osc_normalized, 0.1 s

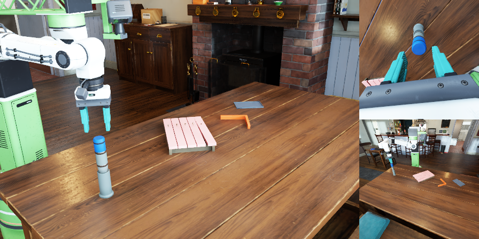R 695 -333 241, -1 0 -100, -85 -52 0, 52. Base. Camera 1329 -1084 625, -40 84 -36, 91 42 -3

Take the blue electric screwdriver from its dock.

[0.001, 0.003, -0.029, 0.000, 0.000, 0.000, -0.11, 0.000, 0.000, 0.000]
